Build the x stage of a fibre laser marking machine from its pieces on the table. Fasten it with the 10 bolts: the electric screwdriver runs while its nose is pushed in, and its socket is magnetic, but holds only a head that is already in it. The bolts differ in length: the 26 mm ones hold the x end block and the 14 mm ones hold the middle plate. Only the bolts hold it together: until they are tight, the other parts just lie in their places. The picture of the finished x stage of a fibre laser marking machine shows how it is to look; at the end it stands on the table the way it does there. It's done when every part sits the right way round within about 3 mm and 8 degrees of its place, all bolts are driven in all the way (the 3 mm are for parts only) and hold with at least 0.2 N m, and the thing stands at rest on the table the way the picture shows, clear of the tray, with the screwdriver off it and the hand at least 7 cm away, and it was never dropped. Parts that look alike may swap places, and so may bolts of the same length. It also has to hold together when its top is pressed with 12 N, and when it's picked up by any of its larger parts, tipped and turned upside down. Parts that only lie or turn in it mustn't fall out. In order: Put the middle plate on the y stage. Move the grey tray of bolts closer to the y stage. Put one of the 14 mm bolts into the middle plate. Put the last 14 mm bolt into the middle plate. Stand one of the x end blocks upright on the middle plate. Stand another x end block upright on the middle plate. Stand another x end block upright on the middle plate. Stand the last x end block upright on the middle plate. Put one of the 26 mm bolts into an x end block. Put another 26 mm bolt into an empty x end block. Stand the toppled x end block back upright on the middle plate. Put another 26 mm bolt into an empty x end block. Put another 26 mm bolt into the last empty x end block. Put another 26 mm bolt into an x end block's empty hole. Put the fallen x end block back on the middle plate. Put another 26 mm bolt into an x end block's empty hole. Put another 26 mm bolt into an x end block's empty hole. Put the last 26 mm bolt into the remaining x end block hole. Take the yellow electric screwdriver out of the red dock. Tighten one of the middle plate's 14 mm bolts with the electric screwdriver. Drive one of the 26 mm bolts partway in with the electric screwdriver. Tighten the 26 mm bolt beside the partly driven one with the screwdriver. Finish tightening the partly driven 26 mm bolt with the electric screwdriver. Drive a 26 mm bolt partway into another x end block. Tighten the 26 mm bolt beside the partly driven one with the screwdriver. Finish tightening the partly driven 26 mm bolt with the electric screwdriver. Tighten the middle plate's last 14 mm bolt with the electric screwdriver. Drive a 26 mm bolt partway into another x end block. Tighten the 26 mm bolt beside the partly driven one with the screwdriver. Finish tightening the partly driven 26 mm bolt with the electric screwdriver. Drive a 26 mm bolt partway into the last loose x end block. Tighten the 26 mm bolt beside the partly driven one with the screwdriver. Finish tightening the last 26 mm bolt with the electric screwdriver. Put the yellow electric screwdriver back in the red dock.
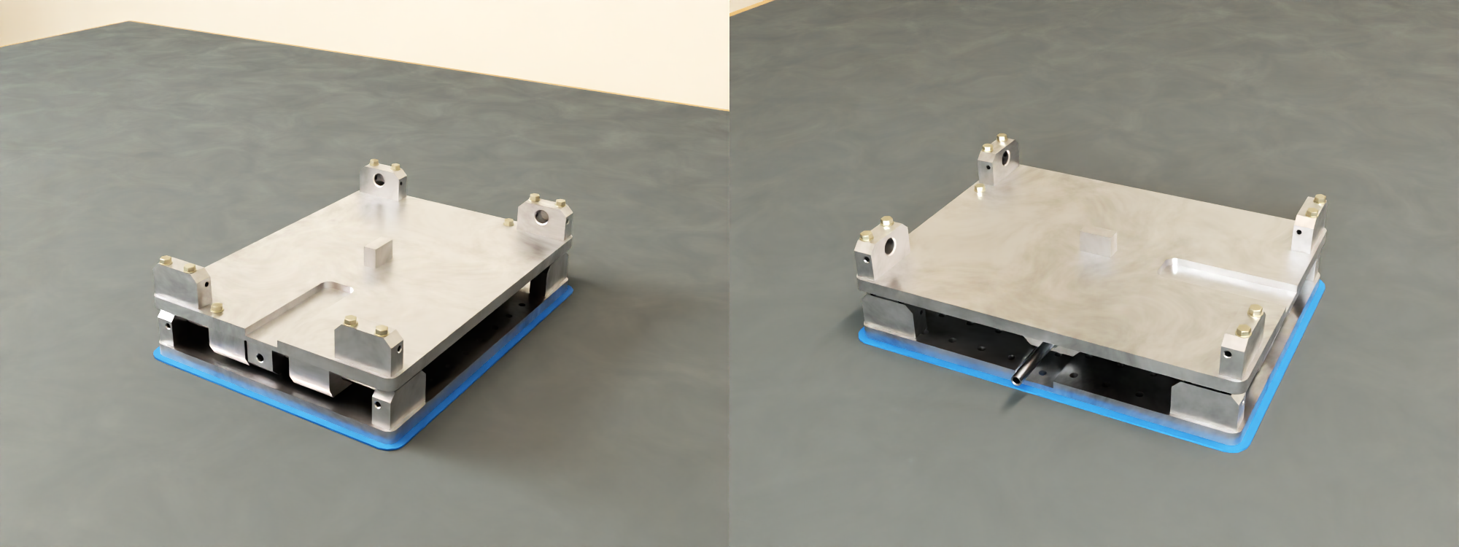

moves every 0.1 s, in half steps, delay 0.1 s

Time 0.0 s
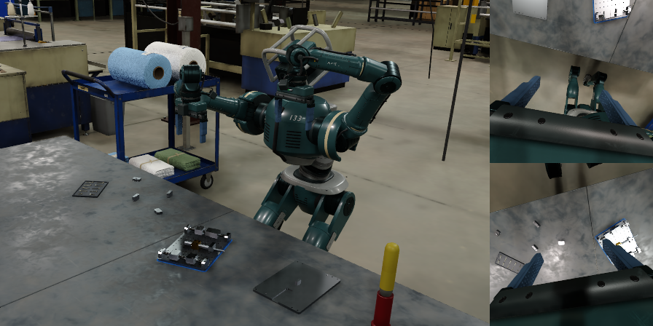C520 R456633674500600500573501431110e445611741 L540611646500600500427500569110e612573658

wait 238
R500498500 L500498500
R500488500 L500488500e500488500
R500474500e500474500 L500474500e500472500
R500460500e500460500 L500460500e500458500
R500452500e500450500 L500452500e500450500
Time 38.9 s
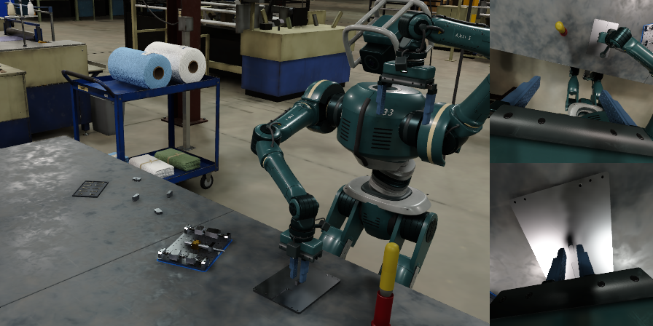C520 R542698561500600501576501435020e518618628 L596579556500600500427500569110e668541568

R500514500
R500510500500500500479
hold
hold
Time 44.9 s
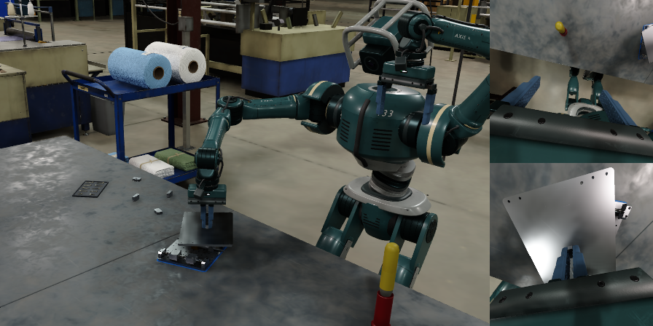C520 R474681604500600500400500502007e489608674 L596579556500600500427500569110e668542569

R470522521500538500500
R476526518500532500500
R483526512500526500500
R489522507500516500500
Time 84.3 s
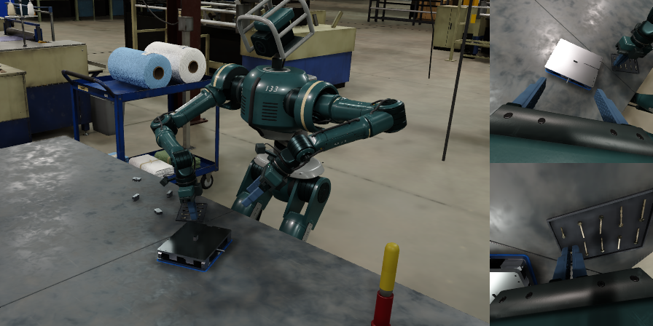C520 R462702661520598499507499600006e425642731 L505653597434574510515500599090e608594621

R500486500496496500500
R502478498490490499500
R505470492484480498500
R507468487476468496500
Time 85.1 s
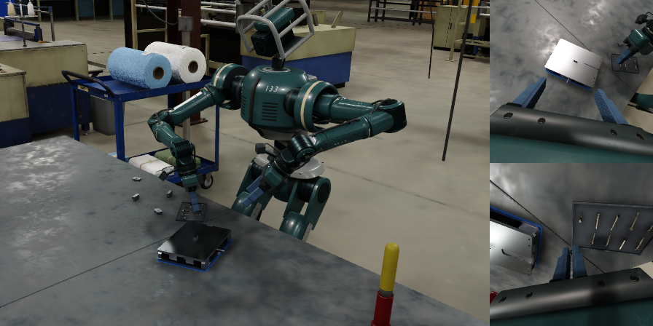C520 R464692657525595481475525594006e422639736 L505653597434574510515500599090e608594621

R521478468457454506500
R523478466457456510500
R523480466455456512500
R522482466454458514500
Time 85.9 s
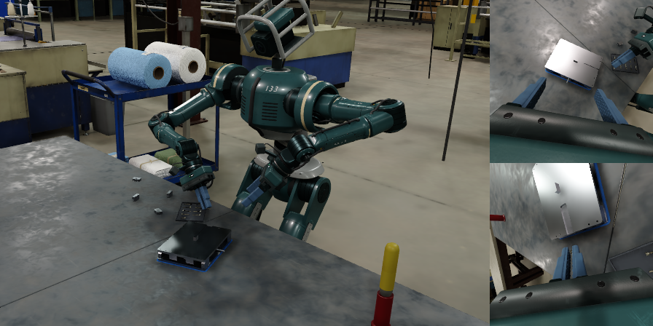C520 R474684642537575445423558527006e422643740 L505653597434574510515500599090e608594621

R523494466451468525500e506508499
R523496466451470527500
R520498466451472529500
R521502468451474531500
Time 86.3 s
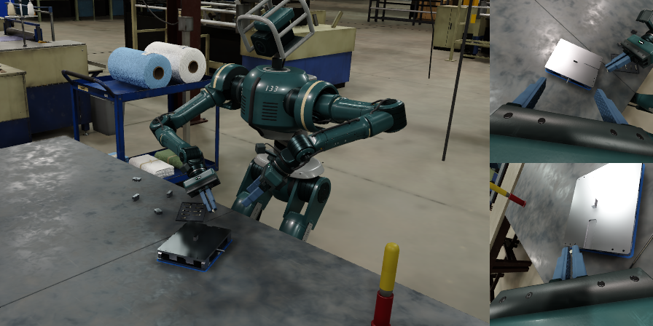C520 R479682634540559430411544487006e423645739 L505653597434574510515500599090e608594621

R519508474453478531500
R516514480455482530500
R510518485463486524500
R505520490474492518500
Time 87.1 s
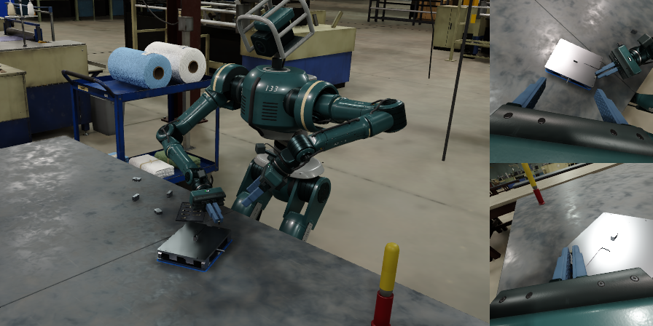C520 R484687626542534416411499455006e430653739 L505653597434574510515500599090e608594621

hold
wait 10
R500502500
R500506502
R500510502
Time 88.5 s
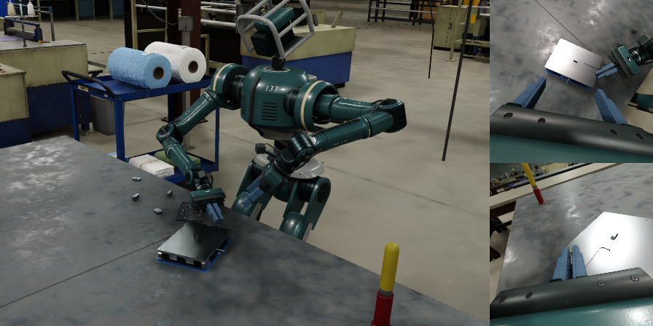C520 R483688626542534416410499455006e430653739 L505653597434574510515500599090e608594621

R500510502
R500508502
R500506502
R500504500
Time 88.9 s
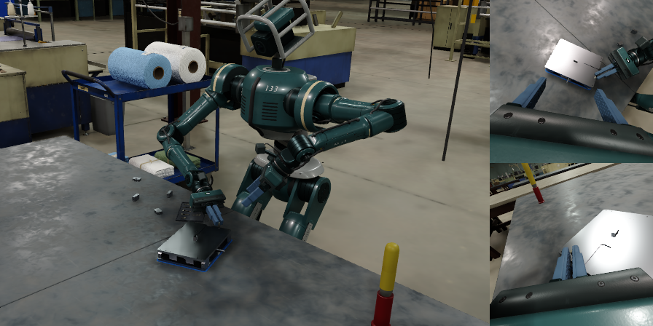C520 R483690627542534416411499455006e430654739 L505653597434574510515500599090e608594621

R500504500
R500504500
R500504500
R500504500
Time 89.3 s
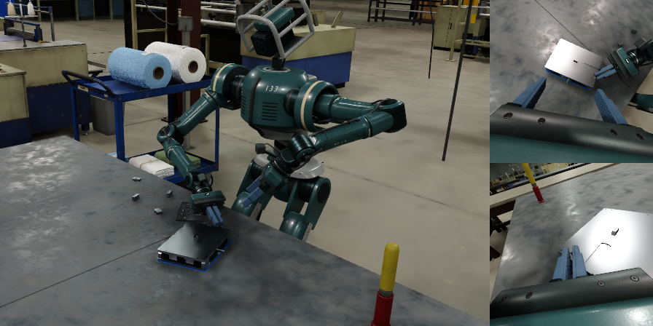C520 R483691627542534416411499455006e430654739 L505653597434574510515500599090e608594621

R500504500
R500504500
hold
hold
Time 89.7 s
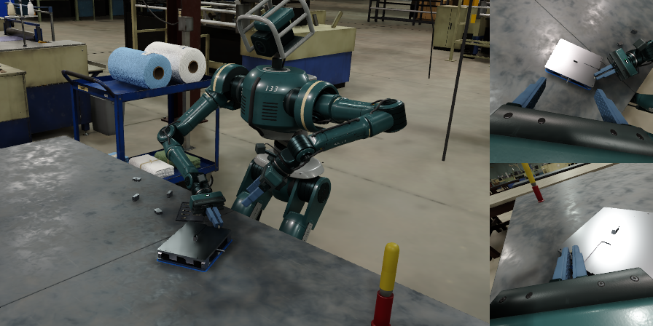C520 R483691627542534416411499455006e430654739 L505653597434574510515500599090e608594621

hold
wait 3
R500500500500500500515
R500500500500500500511
hold
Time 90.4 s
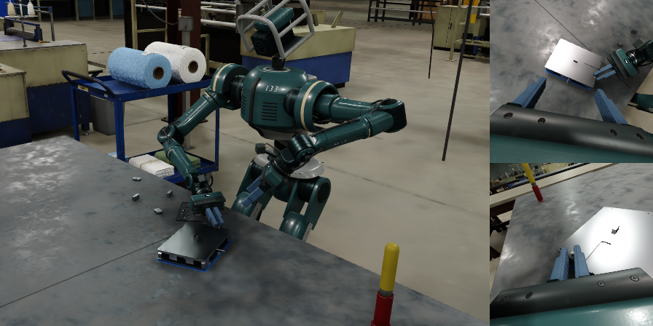C520 R483691627542534416411499455016e430654739 L505653597434574510515500599090e608594621

hold
hold
R500498502
R498496504
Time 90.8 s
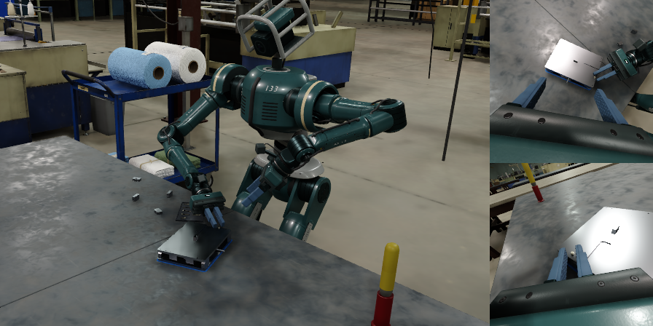C520 R483691627542534416411499455017e430654739 L505653597434574510515500599090e608594621

R495492506
R495486508
R493476513502498504500
R490470517503496508500
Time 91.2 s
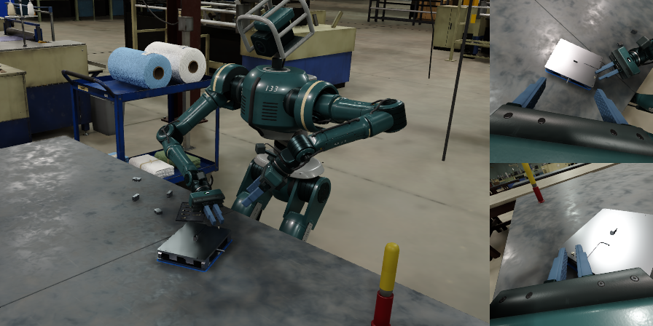C520 R483689628542535416411499455017e429654741 L505653597434574510515500599090e608594621

R486468519508494519500
R481472524513490529503
R475480528516484538500
R467490531520480544495
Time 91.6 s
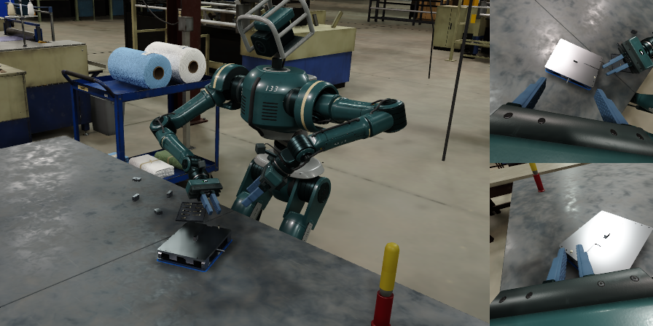C520 R479682633540547421415487449020e423645742 L505653597434574510515500599090e608594621

R462502534523478547500e467394473
R460510536523474547494
R460516538526472545500
R460518540526470543500
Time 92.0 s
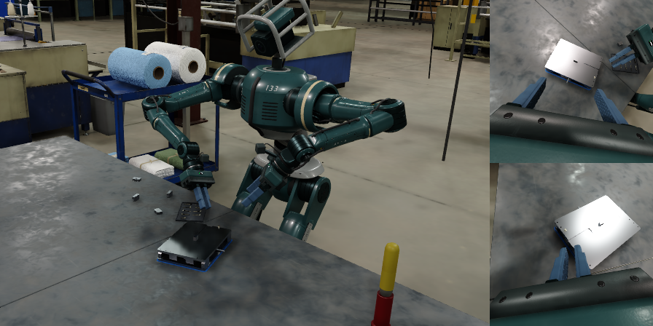C520 R470683641531571437433470432013e416624737 L505653597434574510515500599090e608594621

R462518540528468539500
R462520538528466537500
R462524536529464535500
R462526536531462533503
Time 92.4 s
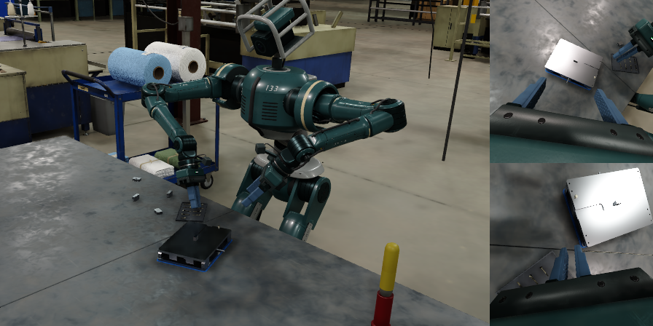C520 R462687649520590461461470413013e415611732 L505653597434574510515500599090e608594621

R464528535533462531500
R467528533533462527500
R471528529530466523495
R478526522524470519500
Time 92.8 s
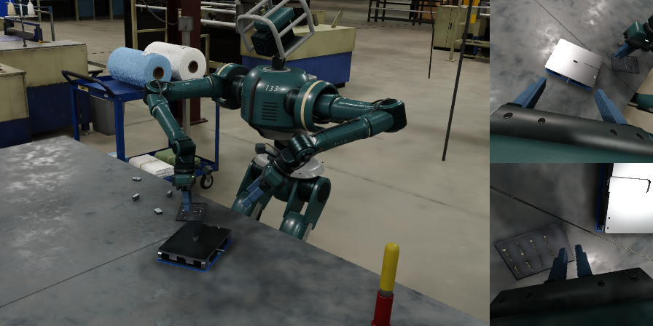C520 R454693656506599487493488401016e419607725 L505653597434574510515500599090e608594621

R484520515519480512500
R493512507511488507500
R498506504
hold
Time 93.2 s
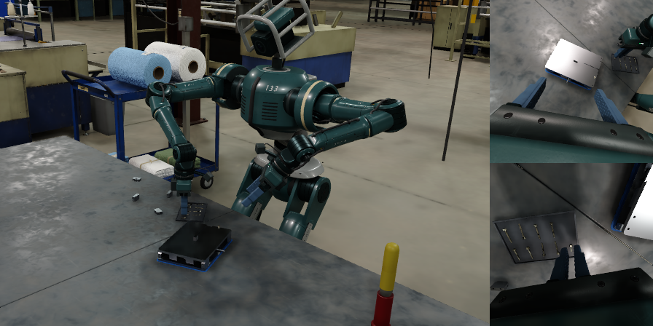C520 R452697659499600500507500400011e422607720 L505653597434574510515500599090e608594621

hold
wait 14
R500502500
R500506500502498500500
R502512500
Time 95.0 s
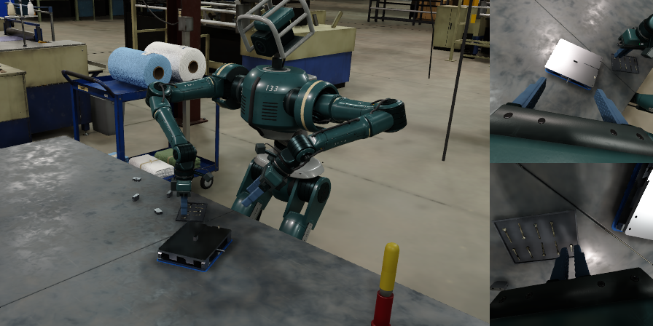C520 R452697659499600500507500400011e422607720 L505653597434574510515500599090e608594621

R504516500500498500500
R504516500500498500500
R502512500
R500508500
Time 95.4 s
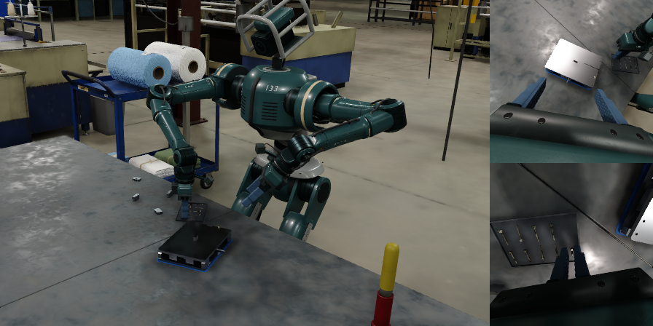C520 R452700659499600501509501400011e423609719 L505653597434574510515500599090e608594621

R500506500
R500502502
R502500504
R502500504500500500503
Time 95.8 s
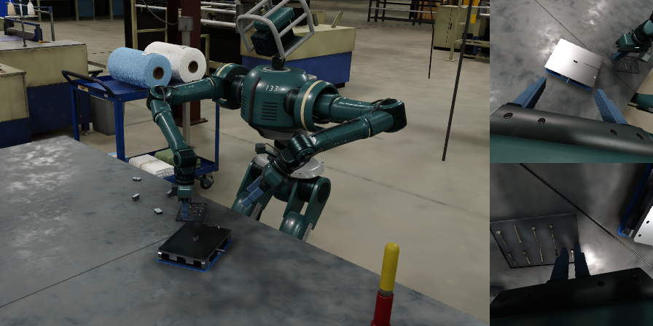C520 R452701660499600501509501400011e423610719 L505653597434574510515500599090e608594621

hold
R498500500500500502495
R498500500499500506500
R500502500499500512500
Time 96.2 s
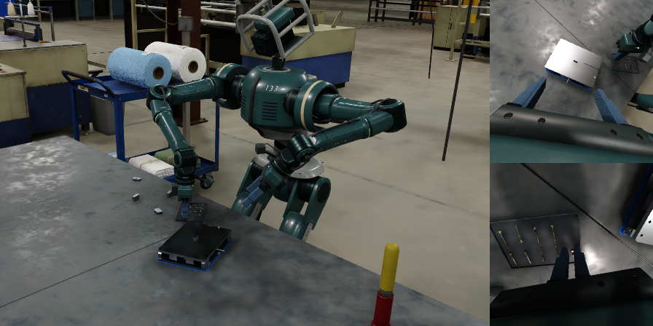C520 R452701660498600500508501400009e423610719 L505653597434574510515500599090e608594621

R502502500498500518500
R500502500498500522500
R500502498498500520500
R500502500499500514500
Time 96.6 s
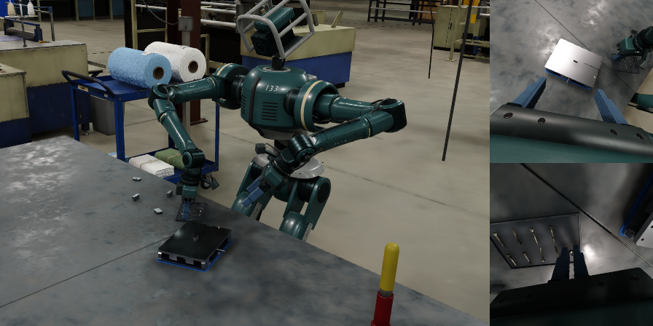C520 R452701660485599499508500400009e426608715 L505653597434574510515500599090e608594621

hold
R500502500500500502491
hold
hold
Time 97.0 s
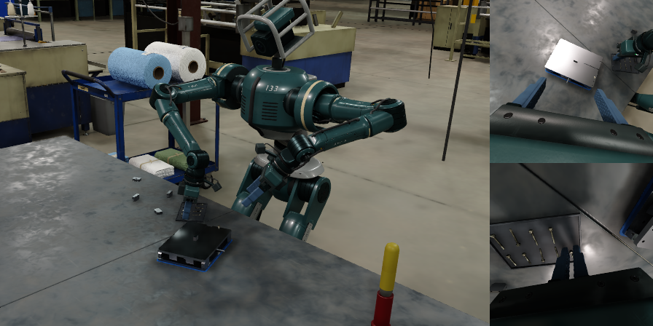C520 R452702660480598498508500400006e427607713 L505653597434574510515500599090e608594621

hold
R500500500
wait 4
Re483552524
hold
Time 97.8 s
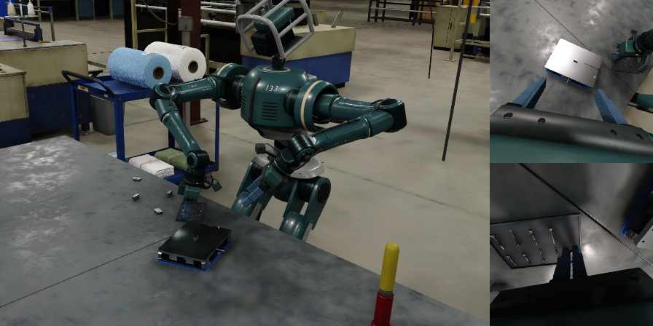C520 R452701660480598498509500400006e428607713 L505653597434574510515500599090e608594621

hold
R498498498
R500494498
R499482494496504498500
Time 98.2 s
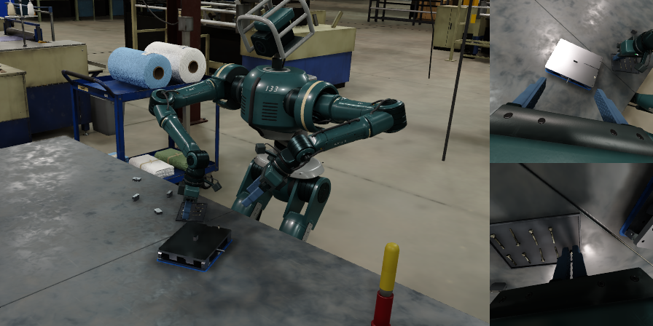C520 R452701660480598498508500400006e425614716 L505653597434574510515500599090e608594621

R499470488490510497500
R498462476482518494500
R500456460475526491500
R498456443469534489500
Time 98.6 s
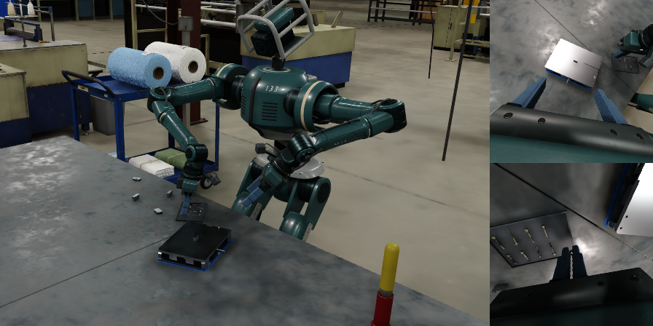C520 R452694656483598491498490400006e424611718 L505653597434574510515500599090e608594621

R499460432463538484500
R495468425462540482500
R494474421462540480500
R496476419464538476500
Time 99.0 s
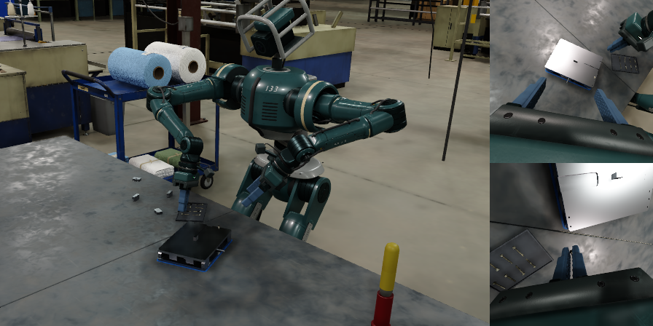C520 R451686641488594469468467411006e422611720 L505653597434574510515500599090e608594621

R498478419465538472500
R496482419465536470500
R496486419465536470500
R496488419467534467500
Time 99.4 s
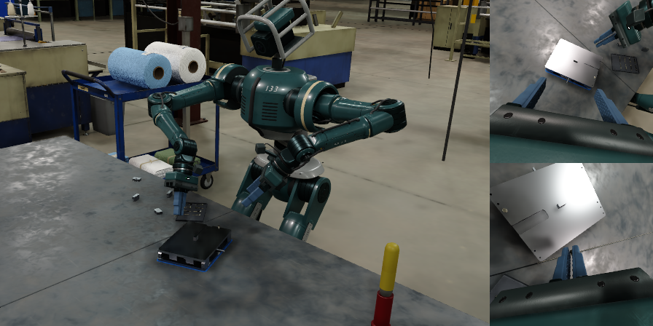C520 R450682624495585448437457435006e424617720 L505653597434574510515500599090e608594621

R496490419467532465500
R496494419468530463500
R498498417468528461500
R498504419470526459500
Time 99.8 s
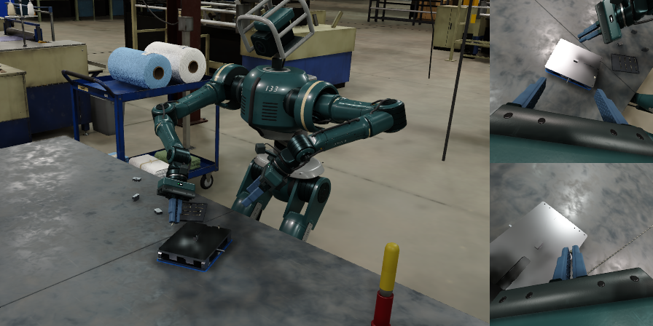C520 R449680606502571429414466463006e428626717 L505653597434574510515500599090e608594621

R498510423472524457500
R501518434474520459500
R503524448478516464500
R501524466482512474500
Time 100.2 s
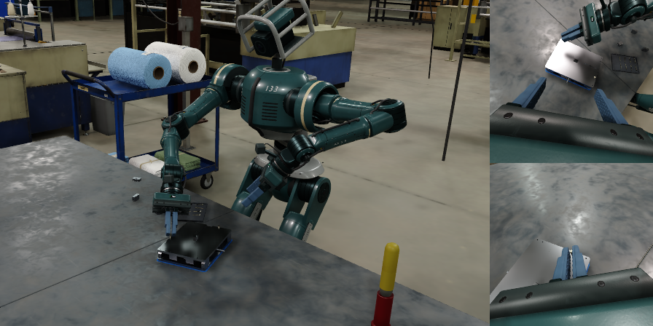C520 R449683591509554416402490483006e439635711 L505653597434574510515500599090e608594621

R500524482490508483500
R501520492495504491500
R500512498
R500506500
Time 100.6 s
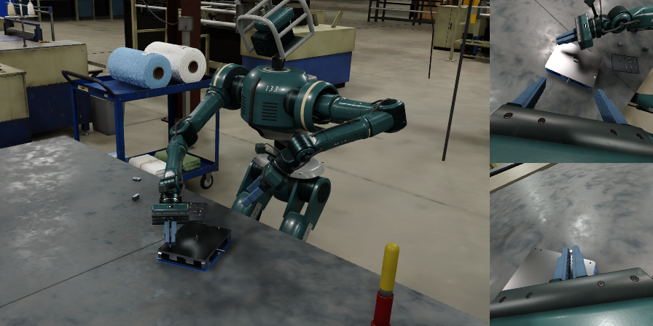C520 R449688587510547412401500488006e447640708 L505653597434574510515500599090e608594621

hold
hold
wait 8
R500502502
R502506502
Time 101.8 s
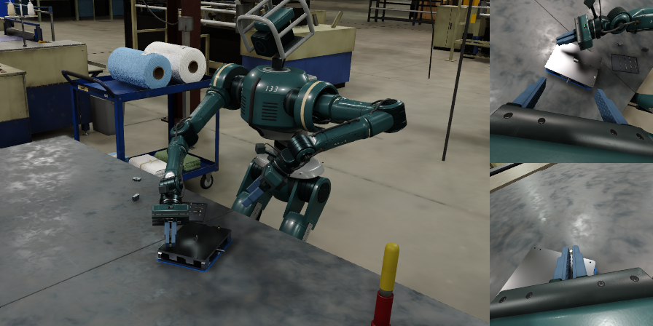C520 R449688587510547412401500488006e447641707 L505653597434574510515500599090e608594621

R502508502
R502508500
R500506500
R500504500
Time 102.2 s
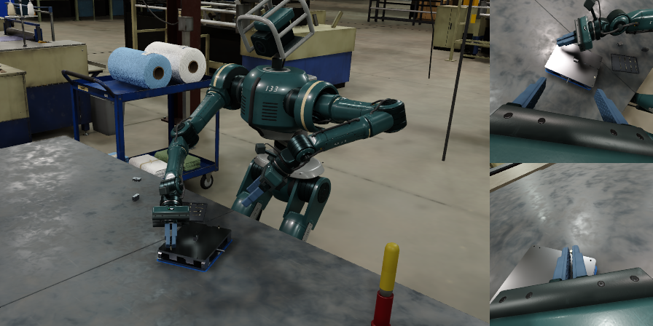C520 R450690588510547412401500488006e448642708 L505653597434574510515500599090e608594621

R498504500
R500504500
R500504500
R500504500
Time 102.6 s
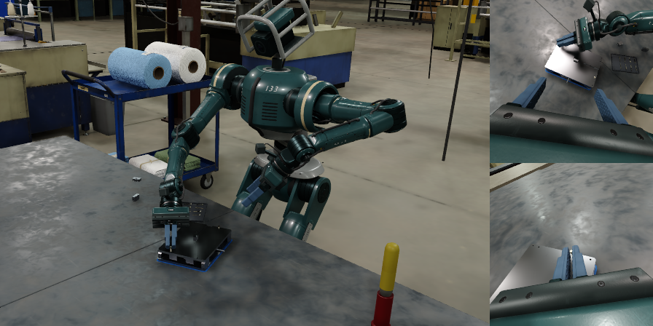C520 R450690588510547412401500488006e448642707 L505653597434574510515500599090e608594621

hold
R502502500
hold
hold
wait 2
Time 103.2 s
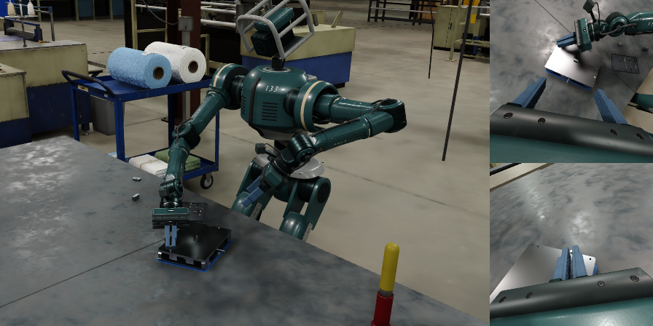C520 R449691588510547412401499488006e449642707 L505653597434574510515500599090e608594621

hold
hold
hold
hold
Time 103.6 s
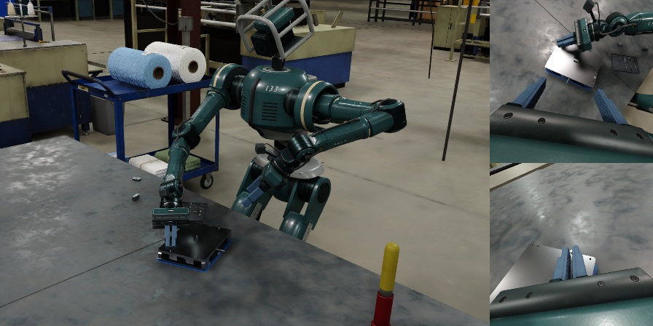C520 R450691588510547412401499488006e449642707 L505653597434574510515500599090e608594621

hold
hold
hold
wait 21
R500500502500500500515
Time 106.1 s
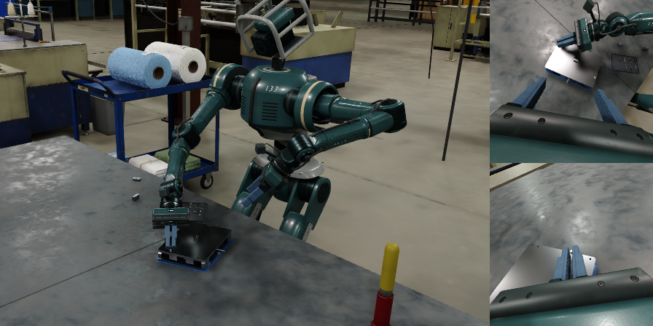C520 R450691588510547412401499488006e449642707 L505653597434574510515500599090e608594621

R500500502500500500511
hold
hold
hold
R500498502
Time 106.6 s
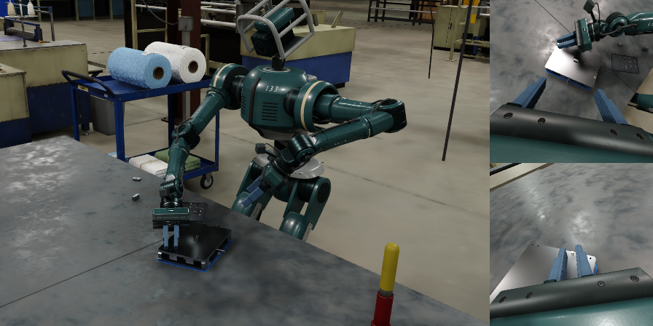C520 R450691588510547412401500488017e449642708 L505653597434574510515500599090e608594621

R498492504
R495486508
R497476514502500498500
R498466520506500497500e454472519
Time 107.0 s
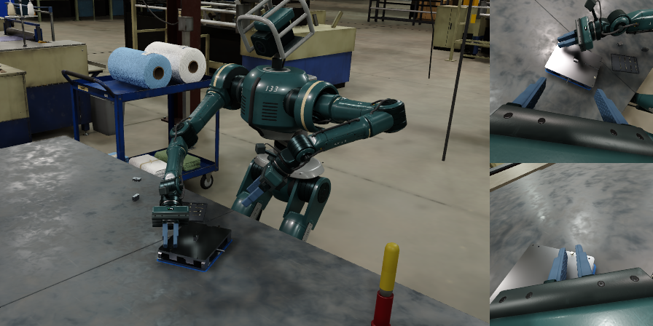C520 R449689589510547412401499488017e446642709 L505653597434574510515500599090e608594621

R497460534513500495500
R495458552523498494500
R491464571535498491504
R487474589543500488500
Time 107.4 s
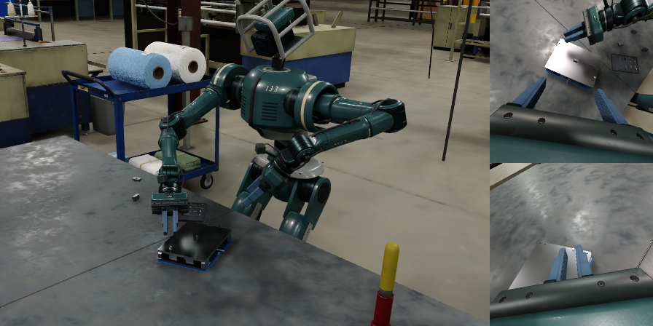C520 R448681596512555417401503488017e435635715 L505653597434574510515500599090e608594621

R484488601547500489500
R481496607549500489500
R483502611549502489500
R485506613549502491500
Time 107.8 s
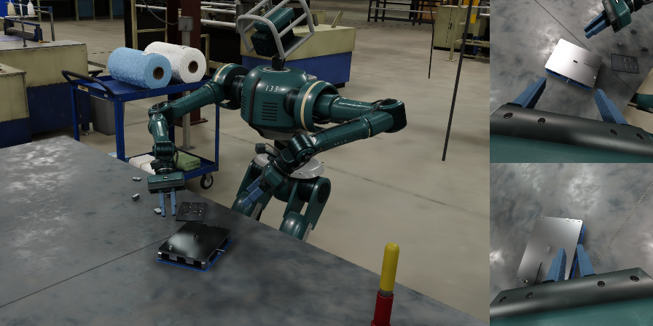C520 R444678617516578439401514492021e423627724 L505653597434574510515500599090e608594621

R486512615551502491503
R484514615551502493500
R482516617551504495496
R480514615553504495500
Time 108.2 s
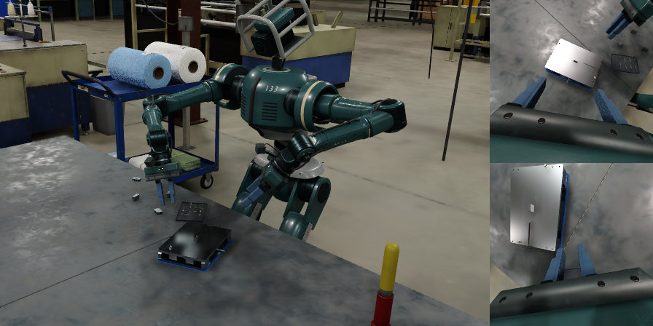C520 R441680642519593470402520501024e417621731 L505653597434574510515500599090e608594621

R483516613553504495500e488480517
R483518613551504497500
R483518611550504501500
R485518609552504501500
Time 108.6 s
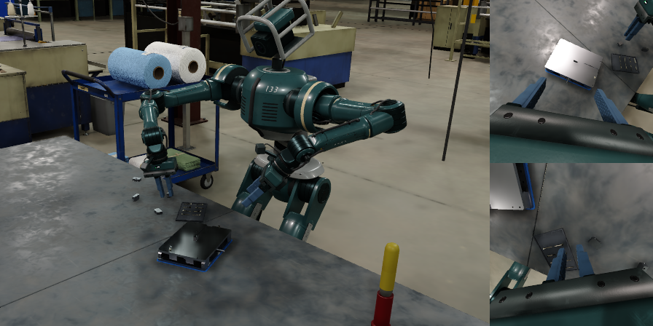C520 R436683667520598505403519513020e414618737 L505653597434574510515500599090e608595621

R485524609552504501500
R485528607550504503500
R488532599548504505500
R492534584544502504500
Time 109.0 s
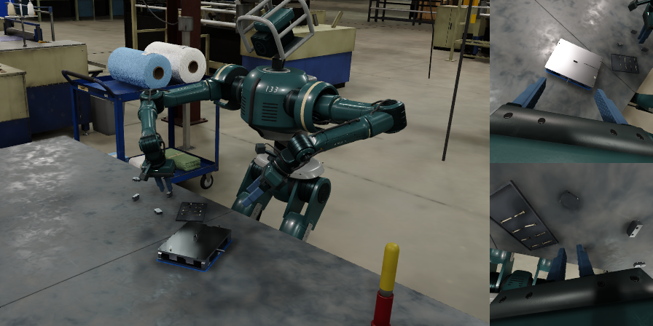C520 R433688690518590540403510522020e413619739 L505653597434574510515500599090e608595621

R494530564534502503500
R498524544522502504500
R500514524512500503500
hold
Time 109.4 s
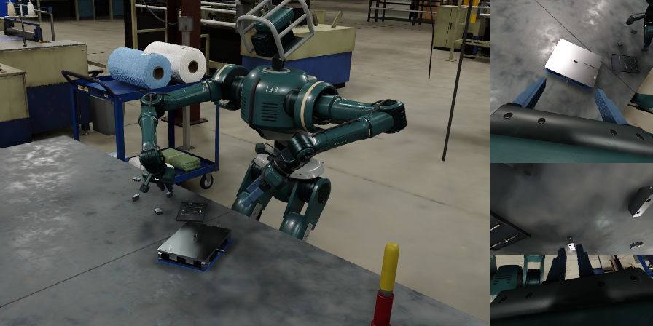C520 R431694705517578560403501526020e414623740 L505653597434574510515500599090e608595621

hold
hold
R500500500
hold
